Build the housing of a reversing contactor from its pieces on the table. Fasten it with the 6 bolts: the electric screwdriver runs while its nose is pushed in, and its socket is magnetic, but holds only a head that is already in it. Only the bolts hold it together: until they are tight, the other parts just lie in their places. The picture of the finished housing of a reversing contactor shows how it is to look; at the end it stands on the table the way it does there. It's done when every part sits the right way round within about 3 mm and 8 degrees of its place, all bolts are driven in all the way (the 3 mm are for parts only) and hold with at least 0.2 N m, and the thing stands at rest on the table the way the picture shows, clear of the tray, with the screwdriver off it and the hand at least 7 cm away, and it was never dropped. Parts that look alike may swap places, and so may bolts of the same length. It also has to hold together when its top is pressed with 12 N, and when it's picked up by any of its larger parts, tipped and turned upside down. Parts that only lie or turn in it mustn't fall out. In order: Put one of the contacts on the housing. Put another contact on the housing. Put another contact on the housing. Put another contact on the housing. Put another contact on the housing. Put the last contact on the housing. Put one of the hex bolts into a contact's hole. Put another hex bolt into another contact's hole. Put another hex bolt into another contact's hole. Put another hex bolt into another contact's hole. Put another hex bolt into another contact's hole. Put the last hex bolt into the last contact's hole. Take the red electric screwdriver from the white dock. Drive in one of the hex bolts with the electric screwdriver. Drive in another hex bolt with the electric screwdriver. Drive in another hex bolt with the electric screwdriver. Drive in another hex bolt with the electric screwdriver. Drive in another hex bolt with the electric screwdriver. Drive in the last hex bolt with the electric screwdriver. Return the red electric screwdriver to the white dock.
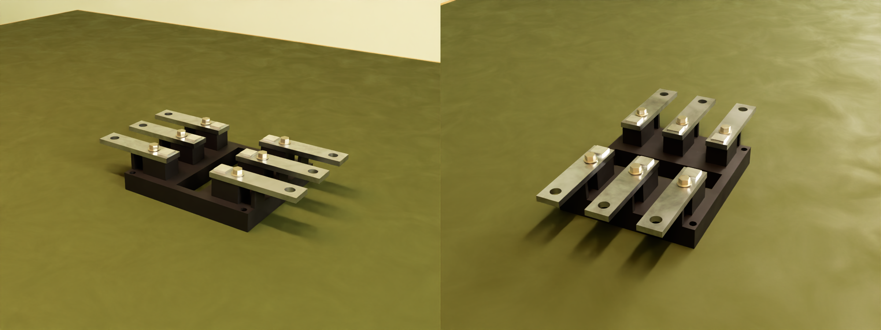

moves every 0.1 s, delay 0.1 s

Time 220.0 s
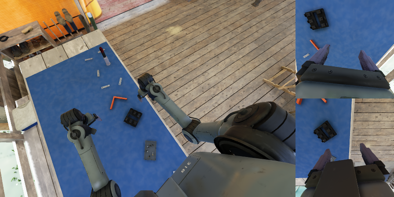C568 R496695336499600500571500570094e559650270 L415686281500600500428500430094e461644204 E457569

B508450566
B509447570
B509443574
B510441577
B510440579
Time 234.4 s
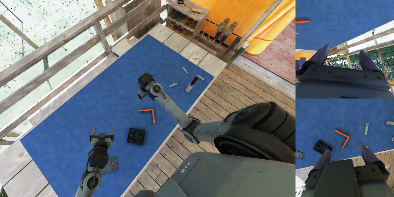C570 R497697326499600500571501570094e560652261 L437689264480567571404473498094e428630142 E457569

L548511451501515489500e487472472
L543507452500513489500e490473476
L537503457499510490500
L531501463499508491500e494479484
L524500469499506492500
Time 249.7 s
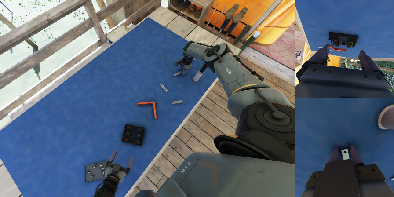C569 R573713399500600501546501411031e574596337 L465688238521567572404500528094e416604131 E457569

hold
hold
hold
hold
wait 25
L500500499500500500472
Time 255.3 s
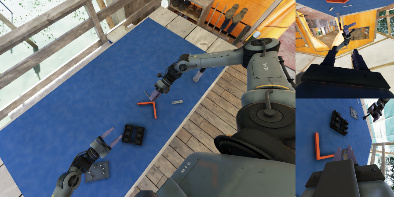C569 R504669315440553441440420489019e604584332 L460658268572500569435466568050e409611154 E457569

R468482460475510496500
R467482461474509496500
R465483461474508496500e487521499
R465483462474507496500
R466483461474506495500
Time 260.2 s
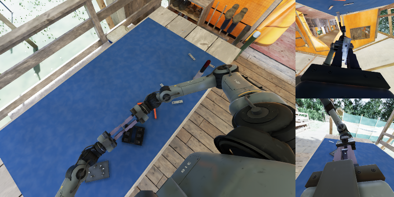C569 R468649271428500431435466568019e589612324 L467659275573499568435466568019e411615160 E457569

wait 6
R500499500500500500526
hold
hold
hold
hold
hold
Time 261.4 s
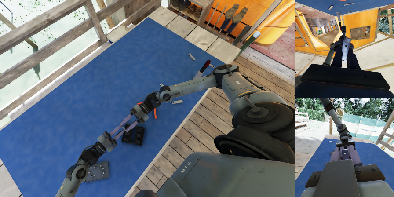C569 R468649271428500431435466568040e589612324 L467659275573499568435466568019e411615160 E457569

R500501500
hold
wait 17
R500500500500500500537
R501500501 L499499499
R502500502500500500540 L497499497
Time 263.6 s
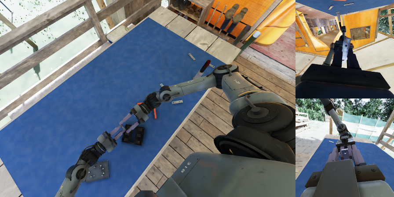C569 R468649271428500431435466568045e589612324 L467659275573499568435466568019e411615160 E457569

R504499504500500500540 L494499493
R506499506500500500540 L492500491500500501500
R509500509500500500540 L494503491498500504500
R512501511500500500540 L499508493496501508500
R514502511500500499538 L506512495495501512500
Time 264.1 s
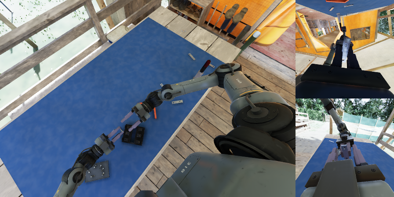C569 R471649274428500431435466568056e591610325 L464659271573502568436465569019e410612157 E457569

R514505511500500498500 L511513496494501515500
R514508509501500496500 L513514495493501517500
R512512508502500493500 L512513495493501517500
R511515507503500491500 L511513495493502516500
R511517506504500489500 L510513495492503516500
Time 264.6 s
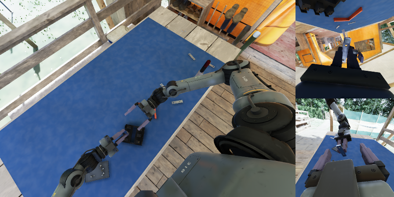C569 R479653279428506431433469567094e596605326 L469667268570530565449457574019e406608156 E457569

R510518505504501489500 L511514495492503517500
R510519505504501489500 L511514494492503517500
R510520505504501489500 L510514494492504516500
R510519506504501489500 L509513494492504515500
R511519505504501489500e501493504 L510512495492504516500
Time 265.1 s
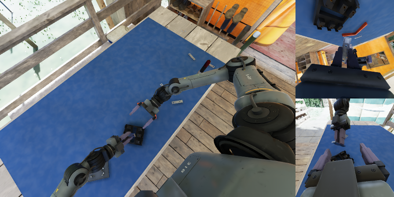C569 R484663282430526433428479567094e598602327 L475675265559560554468456584019e405607162 E457569

R511519504504502489500 L511513494491504516500e498502528
R510519505504502489500 L511513494491505515500
R510519505504502489500 L510512494491505515500
R511518506504502490500 L510512494491505515500
R512518506504502490500 L510512493490505515500
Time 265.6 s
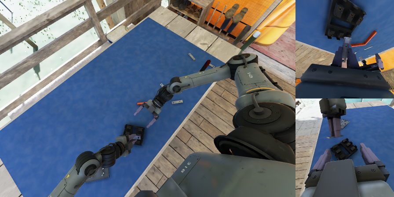C569 R489677280435545438428489568094e599602323 L480685257542582538488463592019e404612174 E457569

R511518505504503489500 L510513492490506514500
R510518505504503489500 L509512493490506514500
R509517505504502490500 L510512493489506514500
R509515505504502492500 L511512494489506514500e525498555
R507511504503502494500 L511511494489506513500e527492557
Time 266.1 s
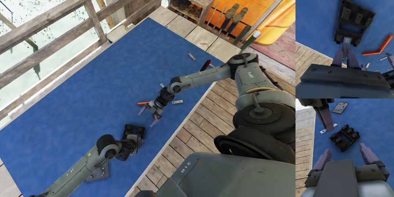C569 R495687283443561445430498571094e598602323 L485691253520596518506480598019e411615198 E457569

R505507502501501496500 L509511494490505512500e527489552
R501503501501501498500 L506514494491504510500e525490541
R500501501 L504517496494503507500e520491528
L502519498497502503500e511493517
L500516499e504495508
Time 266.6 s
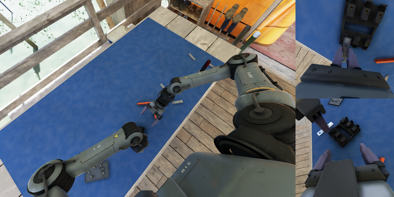C569 R497690285446567449431500573094e598602323 L489699251501600501517499598019e425610222 E457569

L498510499
L499504500
hold
hold
hold
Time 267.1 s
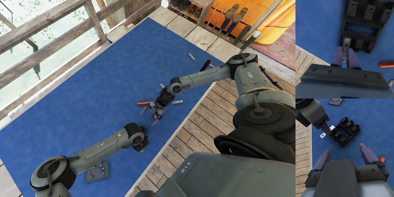C569 R497691285446567449431500573094e598602323 L489704251501600500518500598019e426609224 E457569

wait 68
L500501499500500501500
L500502499500499502500
L500502499
L499502499500500501500
L498501500500500501500
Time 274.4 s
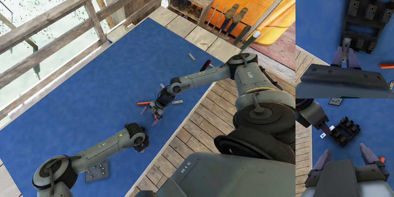C569 R497691285446567449431500573094e598602323 L489705250499600500517500598019e427610225 E457569

hold
L500500500
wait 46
L500500501
hold
L500501500
hold
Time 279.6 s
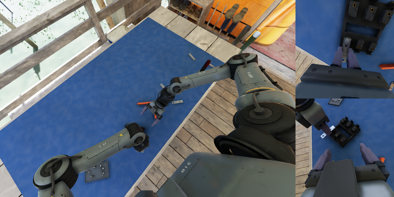C569 R497691285446567449431500573094e598602323 L489705250498600500517500598019e427610225 E457569

L500502500
L500502500
L500502500
L500502500
hold
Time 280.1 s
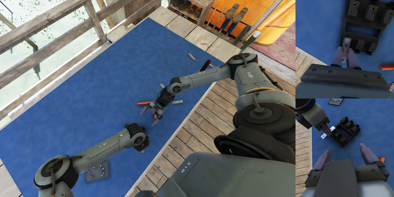C569 R497691285446567449431500573094e598602323 L489706250498600500517500598019e427610224 E457569

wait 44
L500501500500500500515
L500501500500500500512
hold
hold
hold
hold
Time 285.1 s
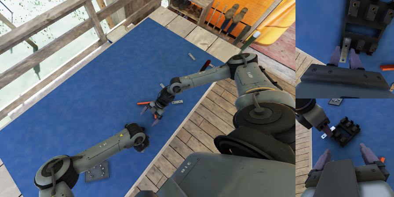C569 R497691285446567449431500573094e598602323 L489707250498600500517500598031e427610224 E457569

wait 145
R500500500500500500480 L500499500
R502500501 L499498500
R505500502500500498468 L499494501500500500525
R510500505501502495500 L501485501e498485510
R516501510502504493467 L501478501500499500540e497476515
R523502516504505490500 L499477500502496499540e493475511
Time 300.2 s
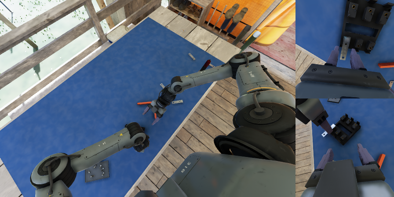C569 R501691286448570450433503574071e599601324 L489702250498600500517500599045e427607226 E457569

R528503519504506488500 L497480497505491498540e487479501
R530504521504507487500 L491487492508484496527
R532506522505508486500 L486494489511478494500
R532507520506508486500 L484498487513475492500
R533508519506508487500 L485499488514475490500e464506446
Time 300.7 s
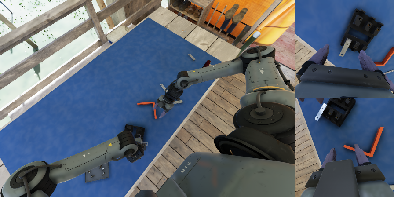C569 R517690302461584463445511583060e606590328 L485691251503599516488485598093e417597225 E457569

R535507520506508487500 L486499489513475488500
R536506522506508487500 L486499490512475487500
R535505522507509488500 L485498490512476486500e477499427
R535506522507509488500 L486497490512477484500
R535506523507509488500 L485497490512477483500e496505420
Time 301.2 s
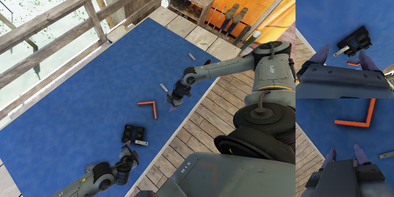C569 R536696309478595480463511592060e611586322 L476693241512590541440474575093e400602187 E457569

R533506524508509488500 L484498489512477482500e506510418
R533506522508509489500 L484497488512478481500
R529505520508509491500 L484496489511480481500
R523503517507507493500 L486496492510483482500
R516502513505505494500 L489497493508487484500
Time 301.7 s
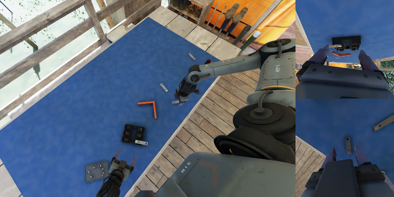C569 R553700321495600496480503598060e615583321 L468692234519574565408490539093e401603150 E457569

R509501506 L493499495505492490500
R503500502 L497499498503496496500
R501500501
L500500501
hold
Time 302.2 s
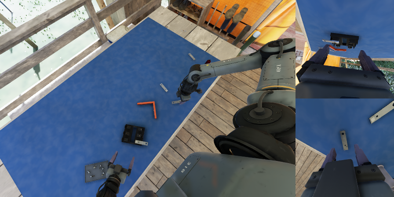C569 R557700324499600499484501599060e615582321 L466691232521567572404500528093e403601142 E457569

hold
hold
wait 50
R499501500500500499481
R497504499
R492508498500500500478
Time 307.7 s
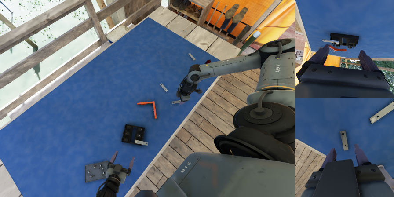C569 R556700324500600499483501599060e615583321 L466691233521567572404499528093e403601143 E457569

R485516497
R480521496e480520506
R479522496501501500500
R483520497
R493517497500500500500
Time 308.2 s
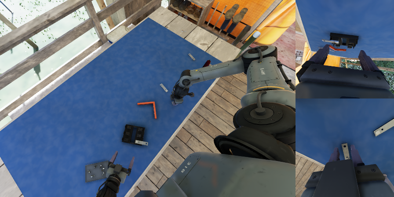C569 R548708327500600500484500599038e607589328 L466689237520567572404499528093e404599147 E457569

R499513499
R501509500
R500505500 L500500500
R499502500
hold
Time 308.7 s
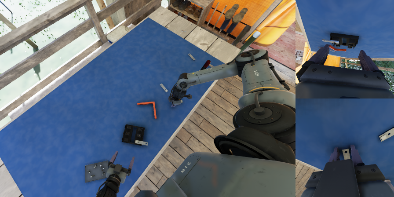C569 R547713327500600499484501599038e604594328 L466689237521567572404499528093e404599147 E457569

hold
R499501500500500500470
hold
hold
hold
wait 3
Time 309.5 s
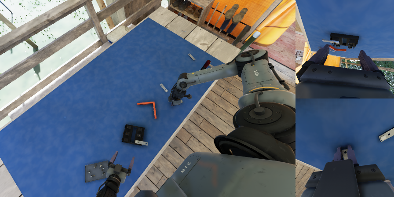C569 R547713327500600499483501599020e604594328 L466689237521567572404499528093e404599147 E457569

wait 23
L500500500500500499474
R500499500
R500496500 L499499500500500499460
R500487500 L500498502501501498460
R500479500 L501497504503502496460
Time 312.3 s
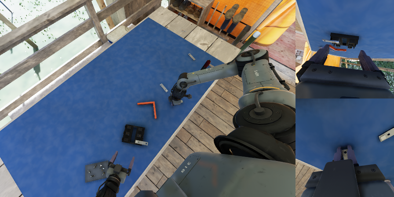C569 R547712327500600499484501599019e604593328 L466688237521566572404501528093e404598147 E457569

R497474499499500501500 L503496506505504494470
R492473495497499503500 L504495506506504492500
R485478486493498507500 L504494507506504491500
R478485476490498511500 L505493507507505491500
R474488473489498512500 L505493507507506491500
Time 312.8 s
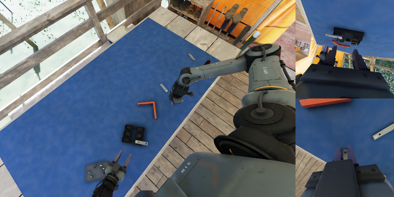C569 R543699323494600494482505598019e608587328 L468686240534556575407510534050e403597147 E457569

R472489472488497513500 L504493507507505490500
R472488473487497514500 L503493508507505490500
R473488474488497515500 L504493508507505490500
R473488473488497515500 L504494508506505491500
R472488472488498514500 L505494507506506491500
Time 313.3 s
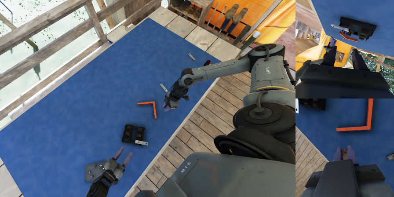C569 R528693308470591471474521594019e610586327 L470682244550538578413521546050e403599150 E457569

R472487473489498514500 L504493508507506490500
R473486473489498515500e497505501 L504493508506505490500
R473485473489498515500 L505493506506505491500
R472484472489498515500 L504493506507506491500
R472484471488498515500 L503493506506506491500
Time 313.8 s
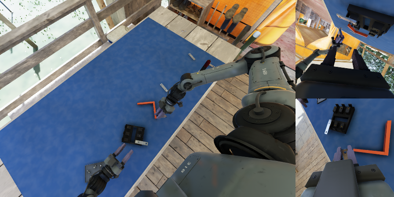C569 R512688288449571452463532587019e608592322 L472681244564519575424530558050e402606150 E457569

R473485472488498515500 L503493506505505491500
R473485473489499515500 L503494505505504493500
R473485473490499515500 L503496503504504495500
R473485473490499515500 L501498502502502497500
R473484474489499515500
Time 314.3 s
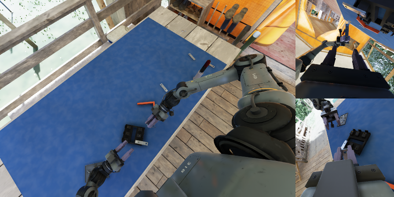C569 R497679273434542438450537578019e604602320 L474677247572501569435534568050e404611155 E457569

R473485474489499515500 L500500500500500499500
R473485475490500515500
R476486478491500514500
R480488481491500512500e484520492
R487492488494500508500
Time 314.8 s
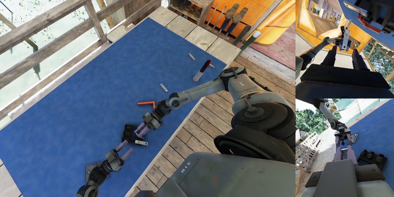C569 R482670259428509431438536570019e596616315 L474677247572500569435535568050e405611156 E457569

R494496495497500504500
R498499499
hold
hold
hold
hold
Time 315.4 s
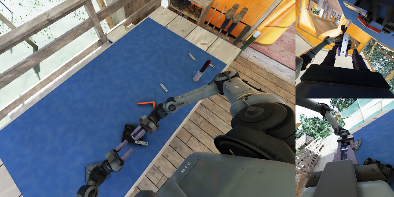C569 R479668255427500431435535568019e592620314 L474677247572500569435535568050e405611156 E457569

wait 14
L500500500500500500488
L502500502
L505500505
L509499509501500500500e501504510
L512499511501500499500
L513500511
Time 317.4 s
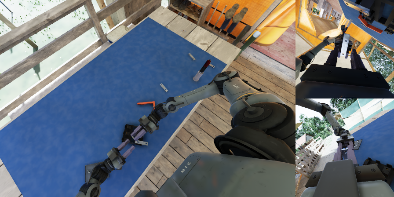C569 R479668255427500431435535568019e592620314 L477677250572499569436534568037e405612158 E457569

L512501509
L508501507
L505501505
hold
hold
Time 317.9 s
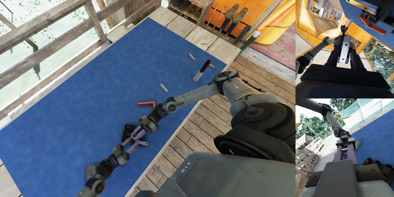C569 R479668256427500431435535568019e592620314 L482678254572499569436535568038e407616162 E457569

L500499500500500500470
hold
L500500500
hold
hold
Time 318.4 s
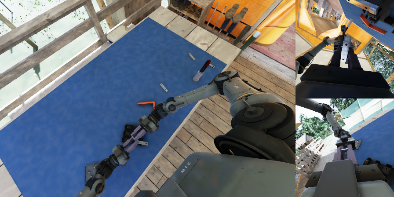C569 R479668255427500431435535568019e592620314 L482677254572499569436535568020e407616162 E457569

hold
R500500500500500501500
hold
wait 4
R500499500500500500526
hold
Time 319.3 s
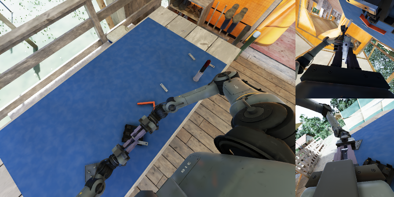C569 R479668255427499431435535568019e592620314 L482677254572499569435534568019e407616162 E457569

hold
hold
hold
hold
hold
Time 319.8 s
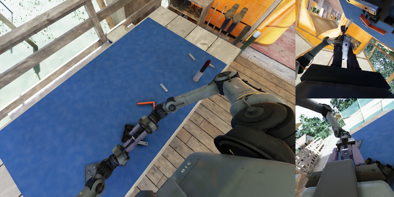C569 R479668255427499431435535568045e592620314 L482677254572499569436535568019e407616162 E457569

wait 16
R500500500500500500536
L499500499
R501501500500500500540 L498500498
R503501501500500500540 L495500495
R506500504500500500540 L491501492500500501500
R510500507500500500527 L491503493500500506500
R512500510 L495504496499501511500
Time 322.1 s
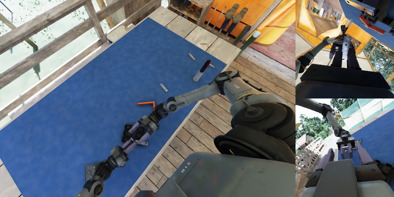C569 R480668256427499431435535568081e593619314 L479678252572499569435534568019e406615160 E457569

R513501513501500500500 L502506501498502518500
R513503515503500499500 L506510504498502525500e487481512
R512506515506500498500 L508511506498504527500
R510510514509499497500 L508511506497506528500
R508514514512499495500 L508511506496507528500
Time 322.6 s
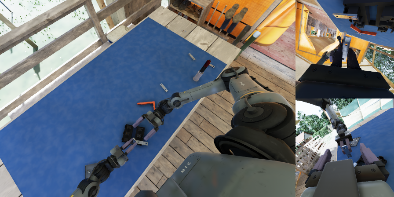C569 R487670263427504431436532570093e598614316 L480682253570528566430510570019e400606164 E457569

R507516515514499494500 L508511505496508527500
R509517517515499494500 L508510506496510526500
R508515518516498494500 L508509506495511526500e498488540
R507514517516497493500 L507509505494512526500
R507514515515497493500 L506510505494513525500
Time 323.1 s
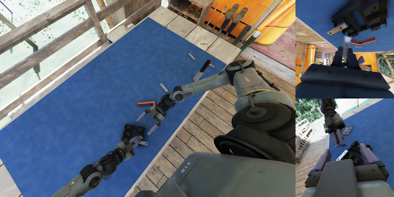C569 R492678272431529434437519575093e600607320 L485688255555565551445482582019e397599180 E457569

R508515514515497494500 L507510505493514523500e512487559
R508515514515497494500 L507509504491515523500
R508514515515497493500 L506508505490515522500
R508514514514496493500 L506508505490516521500
R506512511511497495500 L506508503489517520500
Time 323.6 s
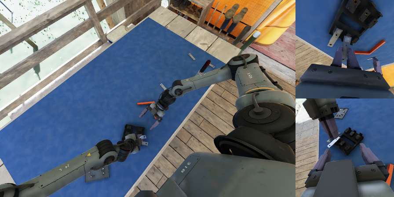C569 R496683284440555442434506575093e600599328 L488690263531591528480477595019e407589216 E457569

R504508508507498496500 L506507503487517519500
R503504505504499497500 L506509503488515517500e549493547
R501502503502499499500 L505512503490512513500
L503516501493508508500
L502519500496503504500
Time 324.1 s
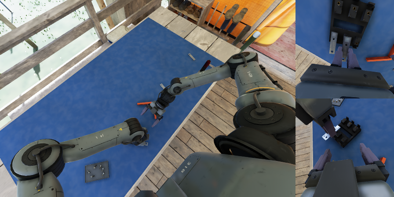C569 R499687288446566448431500572093e598598329 L491695265503600504514496599019e430586242 E457569

L501516499
L501508500e500509496
L500503500
hold
hold
